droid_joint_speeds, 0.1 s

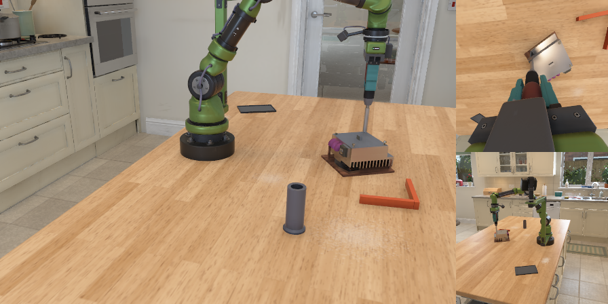R joints 1 27 21 78 -37 91 -13, 457 107 220, 1 1 -100, 10 -100 -1, 35. Camera 464 -1164 485, -30 88 -36, 95 32 0

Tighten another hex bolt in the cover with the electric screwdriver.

[-0.01, 0.00, 0.00, 0.00, 0.00, -0.01, 0.01, 1.00]
